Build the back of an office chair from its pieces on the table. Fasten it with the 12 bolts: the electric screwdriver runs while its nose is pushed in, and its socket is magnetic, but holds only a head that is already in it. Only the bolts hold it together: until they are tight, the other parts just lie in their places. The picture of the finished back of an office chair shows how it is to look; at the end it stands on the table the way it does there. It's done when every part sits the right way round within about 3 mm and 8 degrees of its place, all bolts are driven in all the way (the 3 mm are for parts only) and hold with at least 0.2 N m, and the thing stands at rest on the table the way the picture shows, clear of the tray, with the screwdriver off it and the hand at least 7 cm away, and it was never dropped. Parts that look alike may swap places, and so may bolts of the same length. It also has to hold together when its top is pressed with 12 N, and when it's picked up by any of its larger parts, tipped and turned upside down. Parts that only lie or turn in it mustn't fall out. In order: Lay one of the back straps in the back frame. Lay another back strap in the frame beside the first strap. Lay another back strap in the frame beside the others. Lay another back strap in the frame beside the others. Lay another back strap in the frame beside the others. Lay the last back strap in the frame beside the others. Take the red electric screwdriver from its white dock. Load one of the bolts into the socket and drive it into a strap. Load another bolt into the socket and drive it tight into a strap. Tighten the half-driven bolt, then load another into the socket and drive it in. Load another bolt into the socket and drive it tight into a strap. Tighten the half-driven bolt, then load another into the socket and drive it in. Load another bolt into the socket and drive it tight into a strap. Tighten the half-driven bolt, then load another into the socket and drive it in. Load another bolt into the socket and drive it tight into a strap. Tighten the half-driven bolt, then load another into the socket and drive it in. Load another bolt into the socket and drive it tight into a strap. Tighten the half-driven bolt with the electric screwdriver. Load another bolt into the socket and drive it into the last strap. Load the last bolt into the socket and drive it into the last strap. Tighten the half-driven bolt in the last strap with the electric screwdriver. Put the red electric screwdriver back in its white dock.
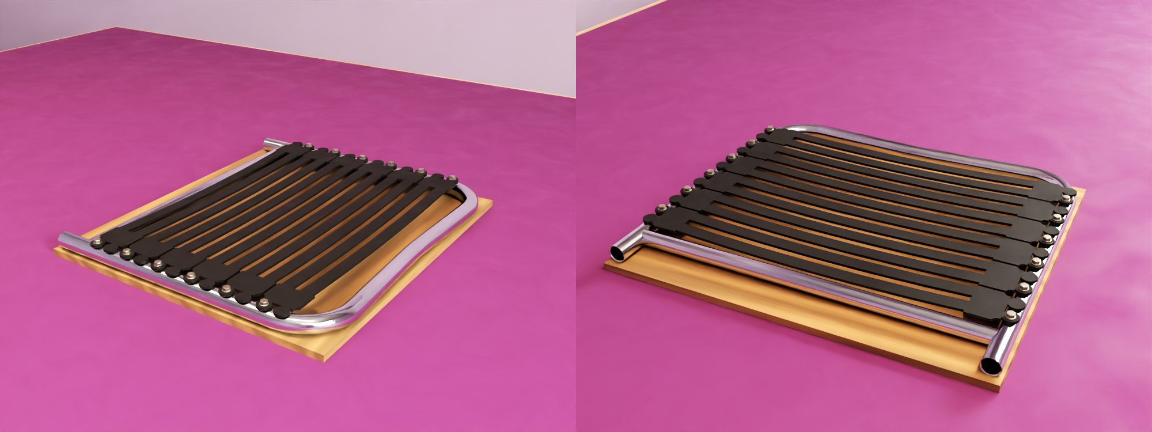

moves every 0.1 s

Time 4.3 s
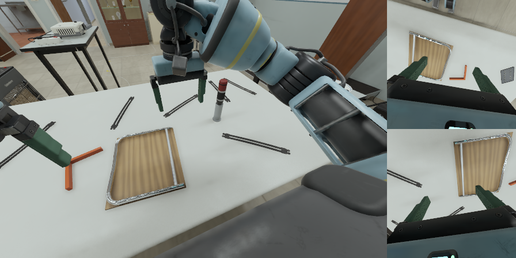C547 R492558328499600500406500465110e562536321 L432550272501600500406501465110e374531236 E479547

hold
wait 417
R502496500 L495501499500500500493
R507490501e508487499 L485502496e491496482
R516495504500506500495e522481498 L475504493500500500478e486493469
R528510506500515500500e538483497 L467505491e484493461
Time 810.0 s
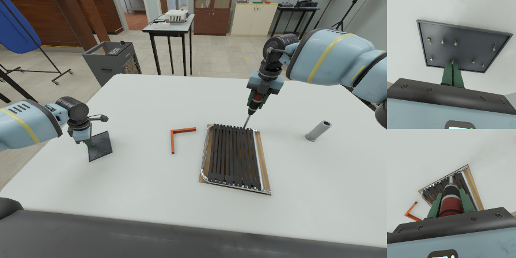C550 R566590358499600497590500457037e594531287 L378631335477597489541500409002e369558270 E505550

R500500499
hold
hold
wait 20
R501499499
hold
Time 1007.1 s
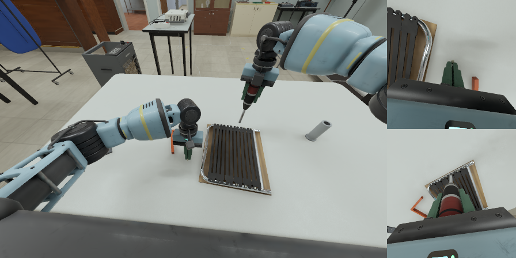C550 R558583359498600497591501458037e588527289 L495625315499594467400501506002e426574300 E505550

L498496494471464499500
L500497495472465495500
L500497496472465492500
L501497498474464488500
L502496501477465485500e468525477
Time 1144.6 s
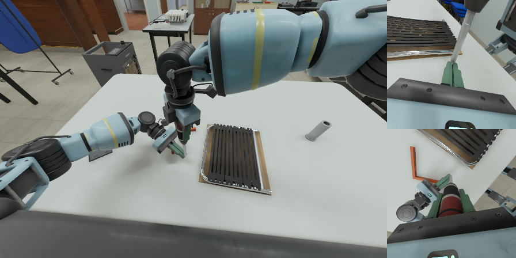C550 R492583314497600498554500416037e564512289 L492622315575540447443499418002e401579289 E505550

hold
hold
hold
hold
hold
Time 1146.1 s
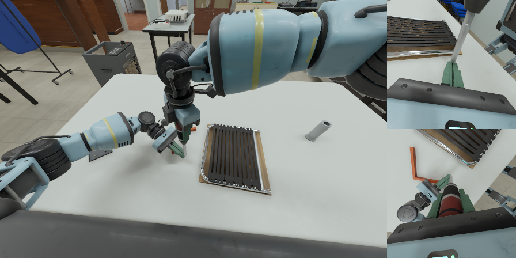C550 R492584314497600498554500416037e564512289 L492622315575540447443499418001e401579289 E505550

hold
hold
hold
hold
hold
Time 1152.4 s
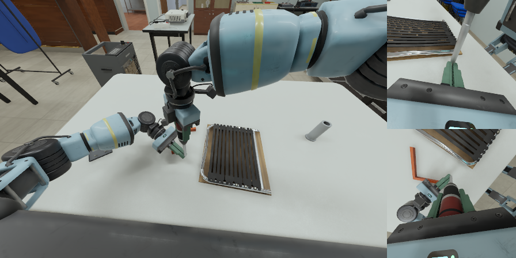C550 R492584314497600498554500416037e564512289 L492622315575540447443499418002e401579289 E505550

R500499500500495500500
R499499500500487500500
R499499500500482500500
R500500500500481501500
R500500500500481501500
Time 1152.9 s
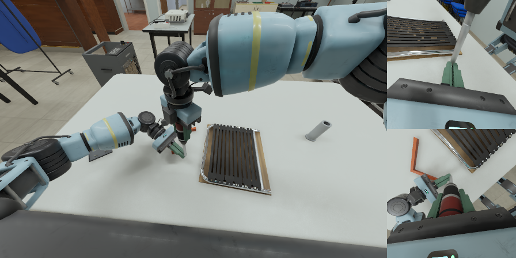C550 R492584314498600497572499431037e564514290 L492622315575540447443499418002e401579289 E505550

R500499500500481501500
R500499500500481501500
R500499500500482501500
R500499500501482501500
R500499499501481501500e501500500
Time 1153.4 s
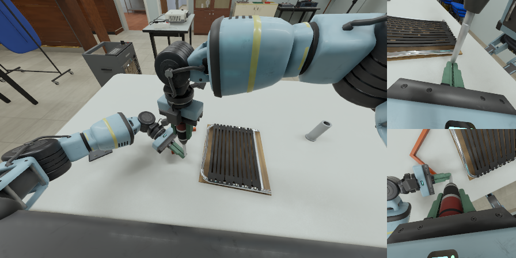C550 R492584314499600496592500460037e564516291 L492622315575540447443499418002e401579289 E505550

R501499499500481501500
R501499500500482500500
R500500500500481500500
R500500500500481500500
R500500500500481500500
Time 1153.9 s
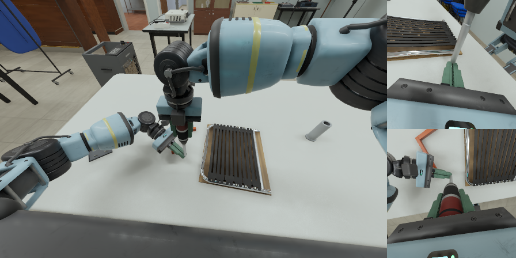C550 R492583314500600496600500494037e564517291 L492621315575540447443499418002e401579289 E505550

R500499500500482501500
R500499500500493501500
R500499500501508501500
R499500500501516500500
R499500500500519500500
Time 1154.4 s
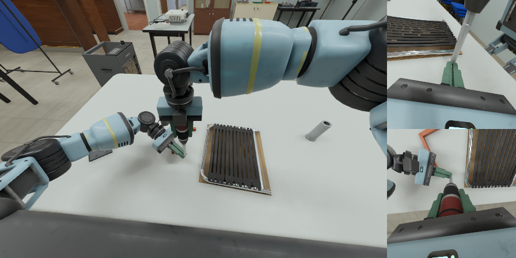C550 R492583314500600496600500497037e565518291 L492622315575540447443499418002e401579289 E505550

R499500500500519500500
R500499500500519500500
R500499500500519501500
R499499500501519501500
R499500500501519500500
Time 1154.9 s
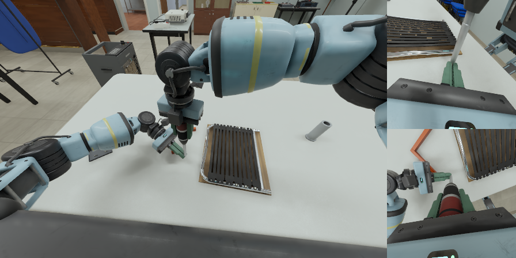C550 R492583314498600496593500462037e565516291 L492621315575540447443499418002e401579289 E505550

R499499500500519500500e499493498
R499499501500518501500
R499499500500518501500
R499500500500519500500
R499499500500519500500
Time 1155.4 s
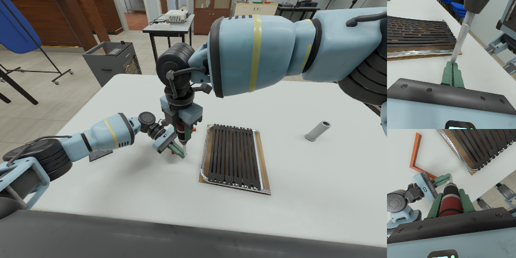C550 R492584314498600497574500432037e564514290 L492622315575540447443499418002e401579289 E505550

R499499500500519501500
R499499500501519501500
R499499500500513501500
hold
hold
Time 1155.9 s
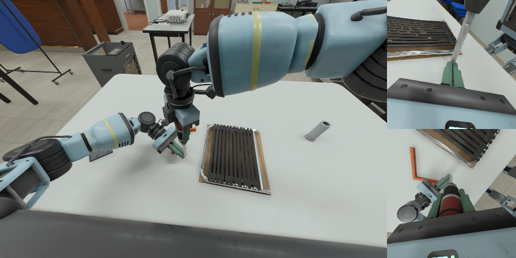C550 R491584315497600498554500416037e564512289 L492622315575540447443499418002e401579290 E505550

hold
hold
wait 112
R500497500
R500494500
R500491500
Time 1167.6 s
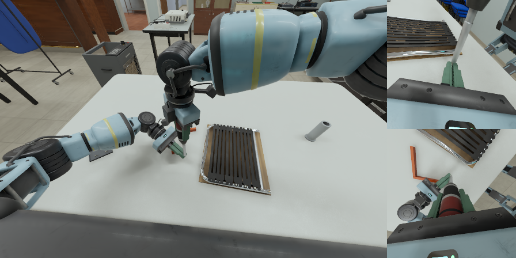C550 R491583314496600498554500416037e564512289 L492622315575540447443499418002e401579290 E505550

R500491501
R500491500501495500500 L500501499
R500491500501488499500
R501490500500483499500 L500500500
R500490500500481500500 L500498500500500499500
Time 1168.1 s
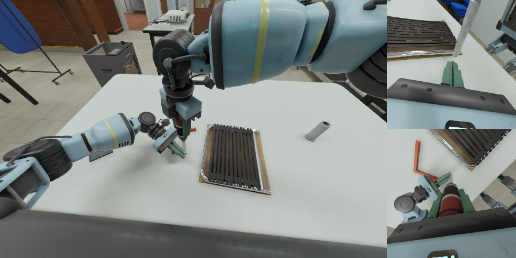C550 R491578315497600497569500428037e564511289 L492622315575540447443499418002e401579289 E505550

R501491500500481500500 L500495500499500498500
R501491499500481500500 L500493500498500497500
R501491499500482500500 L500490500497500497500
R500491500500482500500 L500489500497500496500
R500491500500482500500 L500488500497500495500
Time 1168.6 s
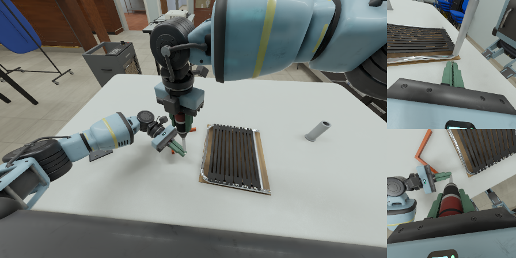C550 R492574314498600497590500456037e565512289 L492617315577533446443499418002e401579289 E505550

R500491499500481500500 L501487499496500495500
R501491499500481500500 L501488499497500495500
R501491500500481500500 L501489499497500495500e499499500
R501491500500481500500 L500491500497500495500
R500491500500481500500 L500491500497500496500
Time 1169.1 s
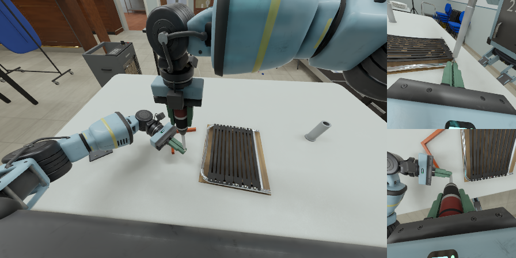C550 R492570314499600496600500490037e565512289 L492611315580522444443500418002e400580289 E505550

R501491500500482500500 L501492499498500497500e501506497
R501491500500482500500 L501492499498500498500
R501493500500486500500 L500495499
R500496500 L500497500
hold
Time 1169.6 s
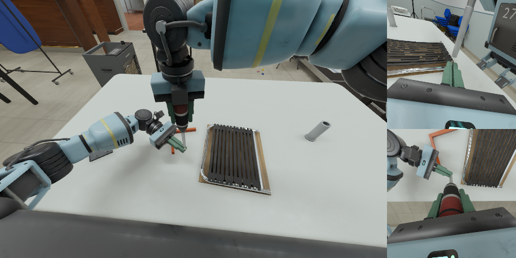C550 R492567314500600496599500513037e565512289 L493609315580519444443499418002e400581288 E505550

hold
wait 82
R500496500 L500498500499500498500
R500493500 L500496500498500496500
R500490499e499492497 L501494500497500495500e504511495
R500490499 L501493500495500493500
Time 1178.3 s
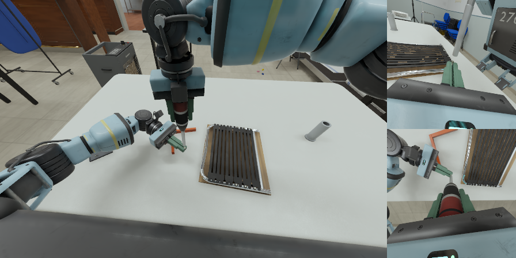C550 R492565314500600496599500513037e564511289 L493607315581514443443500418002e401583287 E505550

R500493500 L501493499495500493500e506515493
L500494499496500494500
hold
L500498500499500499500
hold
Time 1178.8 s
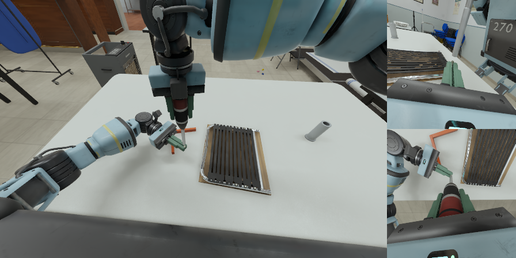C550 R492563314500600496599500513037e564510288 L493605315582504443443499418002e403587285 E505550

hold
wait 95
R500503499
R501507499
R502508499
R501506500
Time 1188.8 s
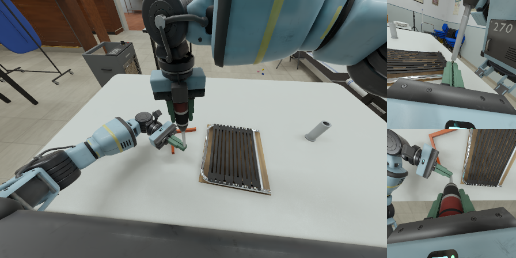C550 R493566314500600496599500513037e565511289 L493605315582504443443499418002e403587285 E505550

R500503500500507500500
R499500500500515500500
R499499500500518500500
R499499500500519500500
R499499500500519500500 L500499500
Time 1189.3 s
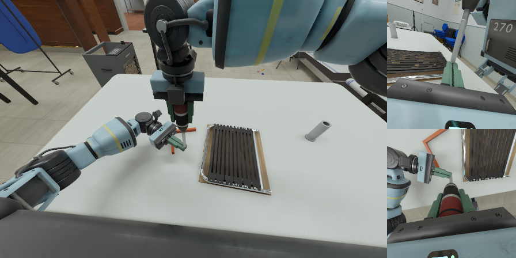C550 R492567314499600496599500488037e565510289 L493605315582504443443499418002e403587285 E505550

R500500500500519500500
R500500500500519500500
R500500500500519500500
R499500500500518500500
R499500500500518500500
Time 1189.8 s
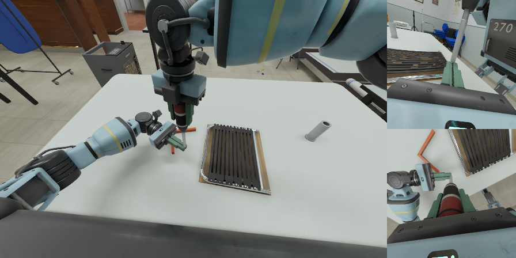C550 R492567314498600496589500454037e565508288 L493605315582504443443499418002e403587285 E505550

R499500500500519500500
R500500500500519500500
R500500500500519500500
R500499500500519500500
R499499500500518500500e498492496
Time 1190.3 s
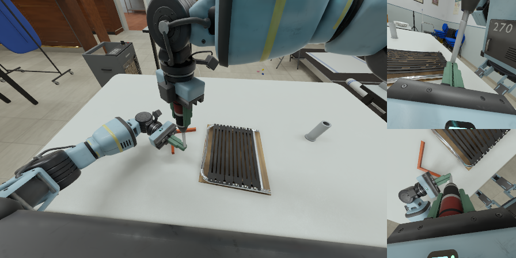C550 R492567314497600497567500426037e565506287 L493604315582504443443499418002e403587285 E505550

R499499500500517500500
R499498500500512500500
hold
hold
R500499499
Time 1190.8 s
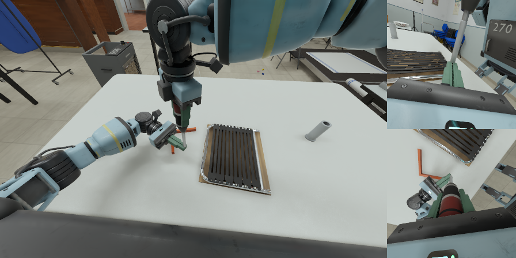C550 R492567315497600498554500416037e564504286 L493604315582504443443499418001e403587285 E505550

hold
hold
hold
hold
hold
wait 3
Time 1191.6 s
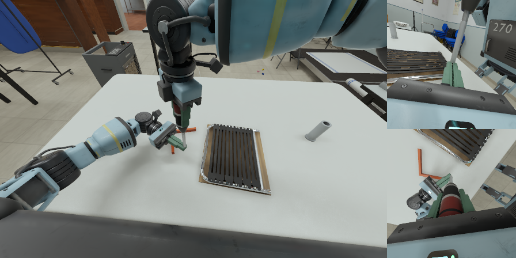C550 R492567314496600498554500416037e565504285 L493604315582504443443499418001e403587285 E505550

hold
hold
hold
hold
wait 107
L500500500500500500514
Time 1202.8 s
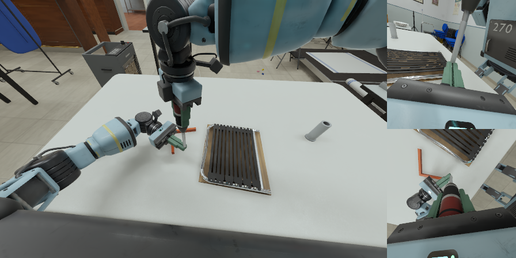C550 R492567314496600498554500416037e565504285 L493604315582504443443499418002e403587285 E505550

L500500500500500500507
hold
hold
hold
hold
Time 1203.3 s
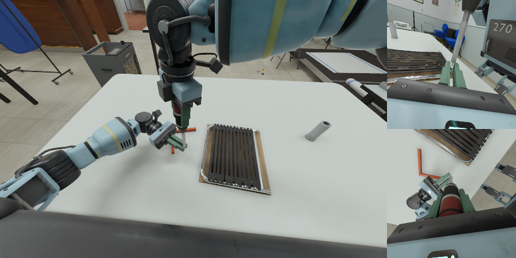C550 R492567314496600498554500416037e565504286 L493604315582504443443499418008e403587285 E505550

R500496500
R500490500
R504490498 L494501502
R512496493500499500500 L483502505e497502495
R523505486500496500500 L471504509
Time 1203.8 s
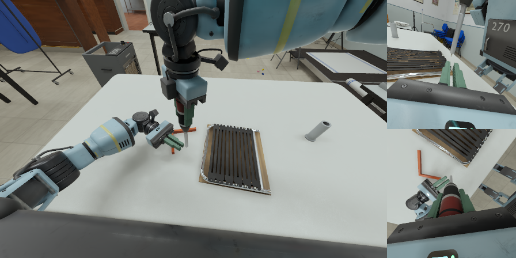C550 R495565312496600498555500416037e567503285 L488605316582504443443499418008e403588285 E505550

R532514480500491500500 L460506512e492501494
R536520477500487500500 L453506514
R536520476500484499500 L450506515
R535518477500482499500 L449507514503505503500
R535518478499482500500 L447511510508515510500e510474522
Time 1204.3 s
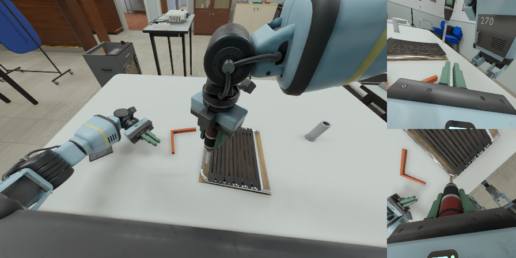C550 R514575300497600498576501435037e587505282 L462609324579508439439500421008e399586284 E505550

R529515483499485500500 L456509507511519512500e514464529
R520510488499490500500 L472504505510516509500e511463525
R512506492500494500500 L482504503508512507500e509467520
R509504494500496500500 L485504502507510506500e509470517
R510504494500496499500 L485503502507510506500e511472515
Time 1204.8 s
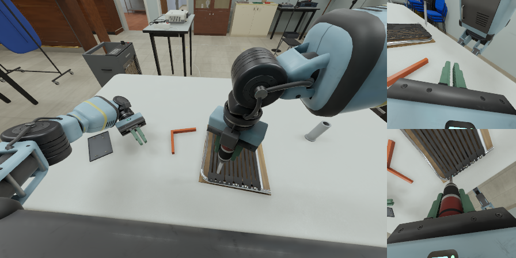C550 R523581295497600497585500447037e598509279 L448612326559530425421500439008e405568296 E505550

R510505494500496499500 L486503503507510506500e513476512
R510505494500496500500 L486503503507510505500e513479510
R511505493500495500500 L484504503509511506500
R515509491500494500500 L473507506517520508500e508478507
R518514489500494500500 L461510510525531510500
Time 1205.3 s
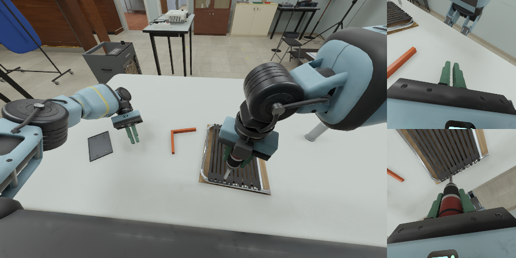C550 R530585290498600497589500455037e604512277 L437615329532553422407501463008e411557301 E505550

R514514492500496500500 L457510513530536509500
R506511496 L457511514532536506500
R500505499 L458510516532536500500
R499501500 L461509518531536496500
L464507520531536492500
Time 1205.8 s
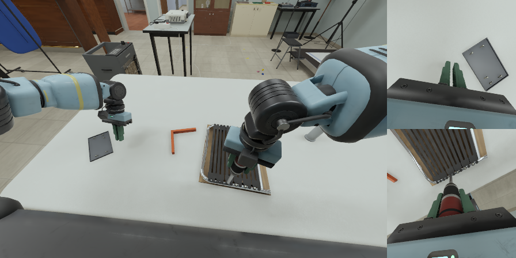C550 R533590289498600496591500458037e607515276 L415621337488591461405501531008e396539296 E505550

L466506519530536488500
L466506519528535483500
L465506519525535480500
L466506516520531481500
L468507514515526482500e476522470
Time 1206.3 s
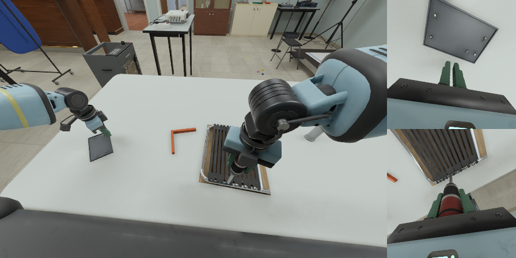C550 R533590289498600496590500457037e607515276 L397624347511599507442501581008e371540276 E505550

L475508510510518486500
L483510505506510492500e494516492
L493507503503505497500
hold
L500500501500500500500
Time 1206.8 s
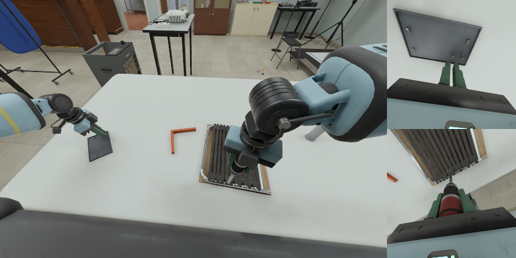C550 R532589289498600496591500457037e606514276 L391627349523597512454500589008e368547271 E505550

hold
hold
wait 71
L500505499
R499500501 L501511499
L501512499
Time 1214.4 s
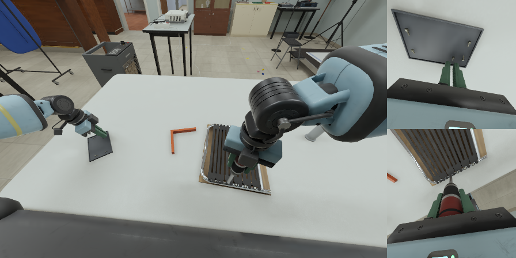C550 R532589289498600496590500457037e606514276 L391629349523597512454500589008e368548271 E505550

L500509500
R500500500 L499506500
R500501499 L500502500500500500492
R500501500
R500501500
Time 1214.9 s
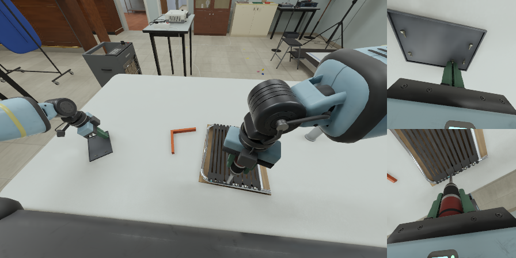C550 R532590289498600497591500458037e606515276 L391631349523597512454500589002e369549272 E505550

R500501500
hold
hold
R499499500
hold
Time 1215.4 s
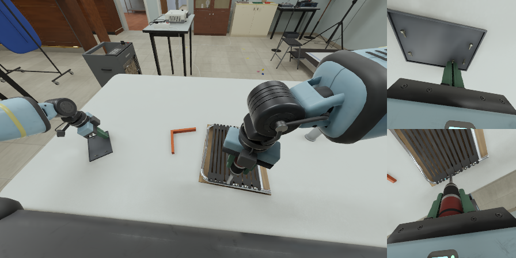C550 R532591289498600496591500457037e606515277 L391631349523597512454500589002e369549272 E505550

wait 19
R500500500
hold
R500501500
R500502501
R500503501
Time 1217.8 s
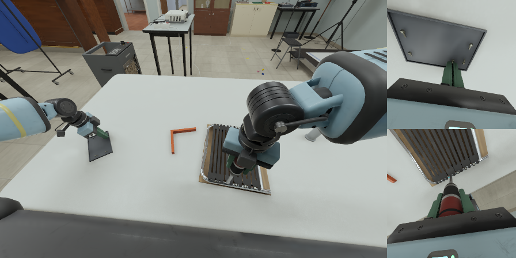C550 R532591289498600496591500457037e606515277 L391631349523597512454500589002e369549272 E505550

R500504500
R499504500
hold
R500504500
R500504500
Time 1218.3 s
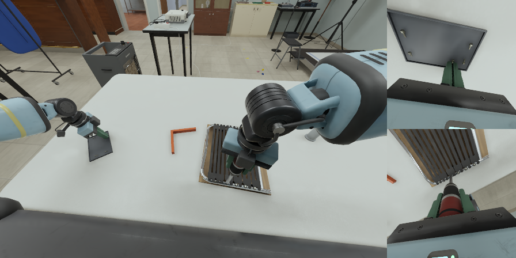C550 R532592289499600497590500457037e606516277 L391631349523597512454500589002e369549272 E505550

R500505500
R500503500
Re499498500
hold
hold
